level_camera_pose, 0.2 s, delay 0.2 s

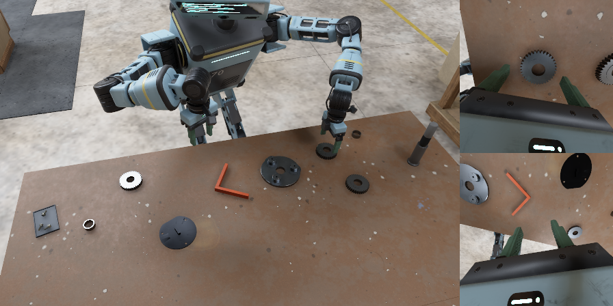R -99 794 821, 0 100 0, -74 0 -68, 57. L 398 1017 1023, 0 100 -1, 24 -1 -97, 103. Base. Camera 1078, -1 73 69, 100 1 0
R475698455500600500426500432057 L600754506500600499524499403103 B500500500

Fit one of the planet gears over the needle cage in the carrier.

L599761504501600499525499403103
